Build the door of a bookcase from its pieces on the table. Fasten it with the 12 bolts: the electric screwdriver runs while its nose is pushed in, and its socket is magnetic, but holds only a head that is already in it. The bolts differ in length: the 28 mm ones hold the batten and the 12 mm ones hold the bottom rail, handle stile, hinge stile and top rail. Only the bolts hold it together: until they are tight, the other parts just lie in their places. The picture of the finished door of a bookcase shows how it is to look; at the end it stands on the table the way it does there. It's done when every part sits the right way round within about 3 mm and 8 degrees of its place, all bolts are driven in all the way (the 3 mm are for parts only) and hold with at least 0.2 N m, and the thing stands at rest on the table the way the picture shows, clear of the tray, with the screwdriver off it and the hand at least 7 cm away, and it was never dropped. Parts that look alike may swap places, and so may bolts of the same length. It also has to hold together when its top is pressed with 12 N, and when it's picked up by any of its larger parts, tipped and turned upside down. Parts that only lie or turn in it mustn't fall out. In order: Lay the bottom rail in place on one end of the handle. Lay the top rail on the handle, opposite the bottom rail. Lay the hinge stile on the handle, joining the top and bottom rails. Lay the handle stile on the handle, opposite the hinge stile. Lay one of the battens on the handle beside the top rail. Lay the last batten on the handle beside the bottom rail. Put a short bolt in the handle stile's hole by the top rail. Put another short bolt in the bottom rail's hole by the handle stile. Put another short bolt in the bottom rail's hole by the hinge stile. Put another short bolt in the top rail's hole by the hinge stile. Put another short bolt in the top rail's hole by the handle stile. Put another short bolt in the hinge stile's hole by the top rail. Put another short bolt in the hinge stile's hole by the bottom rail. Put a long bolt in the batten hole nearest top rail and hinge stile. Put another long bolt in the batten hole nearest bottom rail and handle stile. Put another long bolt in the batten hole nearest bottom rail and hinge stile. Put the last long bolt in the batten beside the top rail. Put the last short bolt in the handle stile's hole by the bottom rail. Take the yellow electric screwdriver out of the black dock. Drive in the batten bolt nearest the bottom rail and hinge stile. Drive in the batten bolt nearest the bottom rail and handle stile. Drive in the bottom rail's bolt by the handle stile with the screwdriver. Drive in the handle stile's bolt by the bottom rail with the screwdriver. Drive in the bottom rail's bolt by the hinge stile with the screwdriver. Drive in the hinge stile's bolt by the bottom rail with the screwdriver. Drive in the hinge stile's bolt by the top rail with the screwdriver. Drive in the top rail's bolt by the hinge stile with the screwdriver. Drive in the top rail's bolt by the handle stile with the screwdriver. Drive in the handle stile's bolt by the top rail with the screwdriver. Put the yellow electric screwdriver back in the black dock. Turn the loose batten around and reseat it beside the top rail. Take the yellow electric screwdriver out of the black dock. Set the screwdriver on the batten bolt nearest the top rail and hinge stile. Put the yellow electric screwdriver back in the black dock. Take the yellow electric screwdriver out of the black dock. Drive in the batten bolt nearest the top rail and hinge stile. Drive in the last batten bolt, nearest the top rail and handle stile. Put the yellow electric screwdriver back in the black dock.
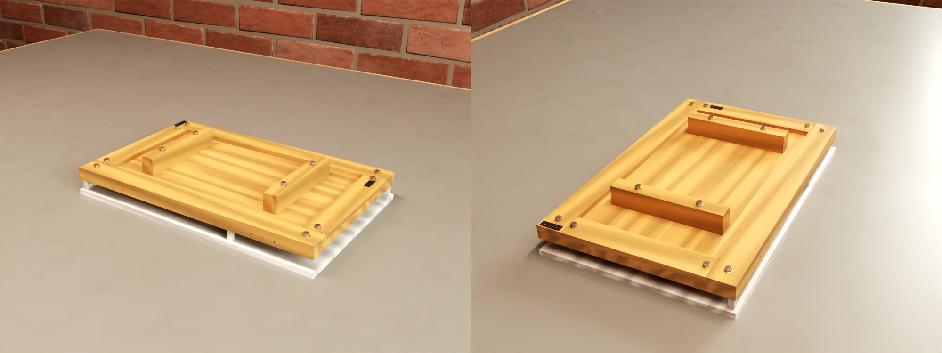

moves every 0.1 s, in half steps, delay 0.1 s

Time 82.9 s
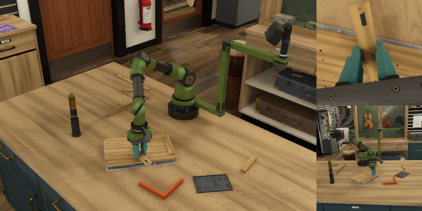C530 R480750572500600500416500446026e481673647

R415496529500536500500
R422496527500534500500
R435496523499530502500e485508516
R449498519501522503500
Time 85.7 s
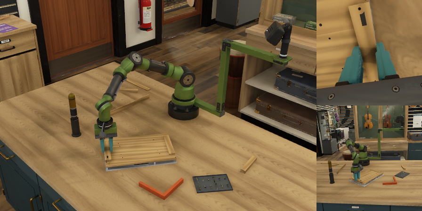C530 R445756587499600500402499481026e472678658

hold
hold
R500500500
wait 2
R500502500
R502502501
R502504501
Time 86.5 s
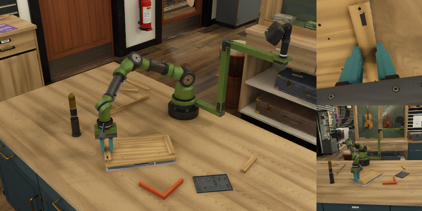C530 R445757587499600500402499481026e472678658

R500504500
R500506500
R500506500
hold
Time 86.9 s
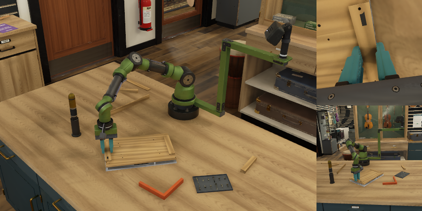C530 R445757587499600500402499481026e471678658

hold
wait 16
R502504501501502498514
R502504501501502498508
hold
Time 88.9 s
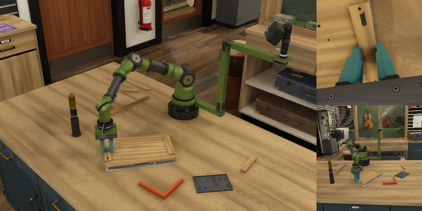C530 R445757587500600500402500482026e471678658

R499504502500500500500
R500502500e495506502
R500500500
R500496500
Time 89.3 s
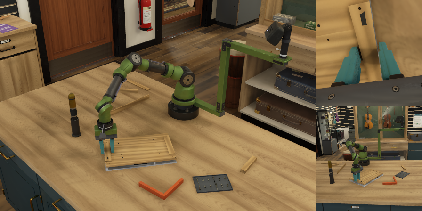C530 R445758588500600500402500481034e471679658

R500486500
R500478500500500500511
R501472496
R506470491500500500533
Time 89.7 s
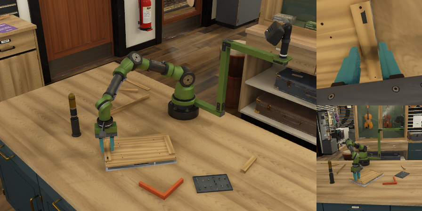C530 R445755587500600500402500482034e471678658

R510468487
R514468482500500500540
R518468477500500500535
R519466473500500500529
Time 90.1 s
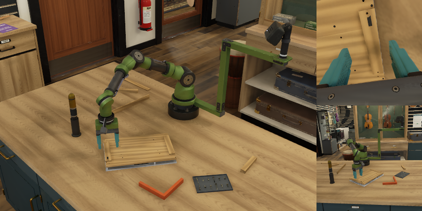C530 R448748584500600500402500482072e474675656

R521466474
R519468475
R514480482
R506492491
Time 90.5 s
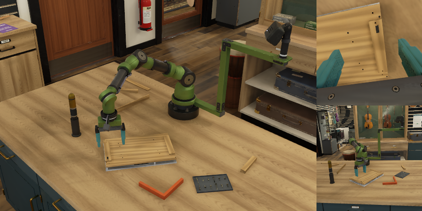C530 R452741579500600500402500482094e477673652

hold
hold
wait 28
R502498505
R503496514502500501500e495496513
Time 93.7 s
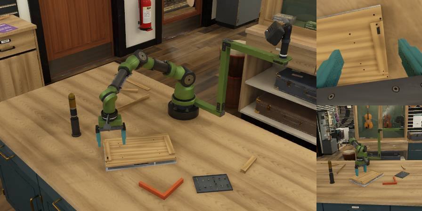C530 R452740578500600500402500482094e478673651

R507492526504502501500
R514490546504502500500
R521486566506502500500
R525482583508504501500
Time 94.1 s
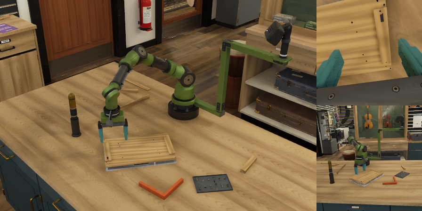C530 R454738586499600502402500482094e477669656

R528480591510506502500e516448569
R529478595511504500500
R529478595511504500500
R531478594511504500500e537452564
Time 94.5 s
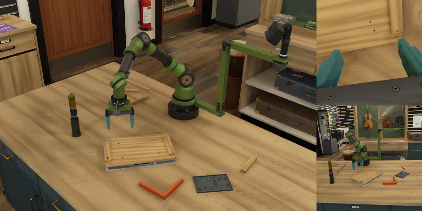C530 R460734606498600509401500486094e481658671

R531478594511504500500
R530476596511504500500
R530476596511506500500e577446546
R531476594511506500500e602440526
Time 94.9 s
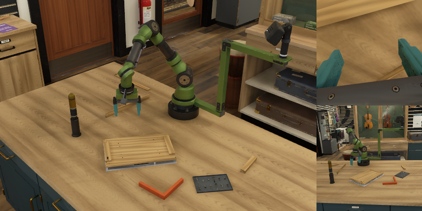C530 R467729626498599516401499489094e491647684

R529478594511504500500e626442503
R526480590511504500500
R524480581509504499500
R520482568507504499500
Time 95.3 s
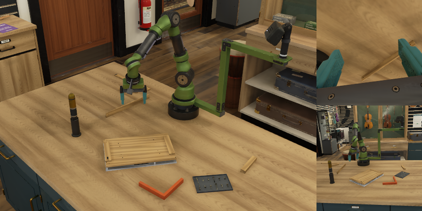C530 R473725646498597523400500492094e516636687

R517486550504502500500
R509492525
hold
hold
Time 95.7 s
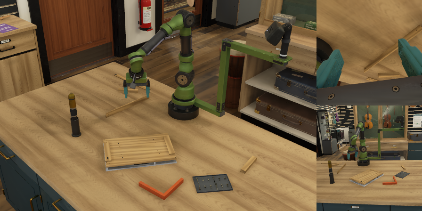C530 R476723654498597525400500494094e533633681

hold
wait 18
R500500500500500500495
R498504506500502500500
R497508514498508499481
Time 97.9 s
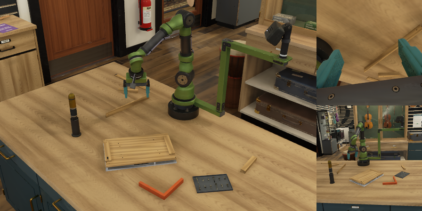C530 R475722654498597526400500494094e533633681

R492516525496514500500
R487524538493522501462
R484532550491528501500
R481538557491534501472
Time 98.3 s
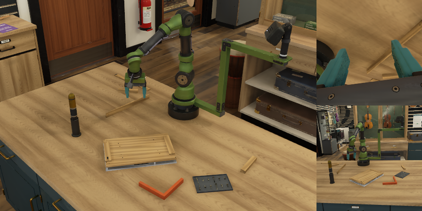C530 R474726660501597523400500504065e532633682

R479540563490536503500
R478540565490536503480
R479540563490536504500
R479542563490536504492e474504507
